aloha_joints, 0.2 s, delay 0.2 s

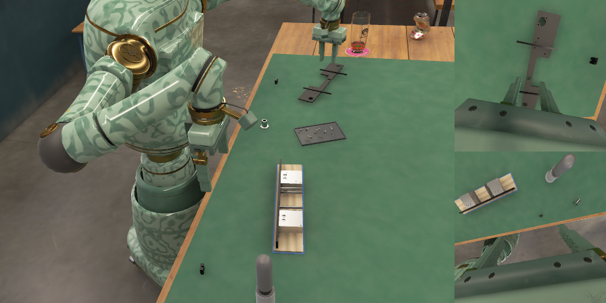R joints 62 87 -30 118 156 -143 88, 364 -438 298, 0 0 -100, 0 -100 0, 110. L joints 85 64 -83 87 115 -100 125, 514 424 114, 0 0 -100, -94 33 0, 35. Torso joints 280. Base. Camera 616 -1056 856, -27 74 -62, 96 27 -9
[1.488, 1.118, -1.453, 1.523, 2.000, -1.750, 2.180, 0.32, 1.083, 1.525, -0.519, 2.057, 2.723, -2.503, 1.532, 1.00, 0.280, 0.000, 0.000, 0.000]

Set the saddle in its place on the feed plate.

[1.388, 1.088, -1.456, 1.441, 1.908, -1.614, 2.118, 0.32, 1.083, 1.525, -0.519, 2.058, 2.723, -2.504, 1.533, 1.00, 0.280, 0.000, 0.000, 0.000]
